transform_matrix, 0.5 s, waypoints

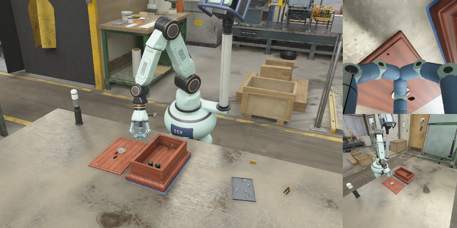R 325 -125 50, 31 15 -94, 86 39 34, 0, tips 0 -8 133, 7 4 132, -6 4 132. Base. Camera 1561 565 907, -82 -34 -45, -39 92 2
matrix: -0.417 0.856 0.307 0.325 0.909 0.390 0.149 -0.125 0.008 0.341 -0.940 0.050; gripper: 0.000; thumb: 0.000 -0.008 0.133; index: 0.007 0.004 0.132; middle: -0.006 0.004 0.132
base: 0.000 0.000 0.000

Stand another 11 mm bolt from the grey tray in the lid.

matrix: -0.411 0.858 0.308 0.320 0.912 0.386 0.139 -0.130 0.000 0.338 -0.941 0.033; thumb: 0.000 -0.003 0.128; index: 0.000 0.000 0.127; middle: 0.000 0.000 0.127
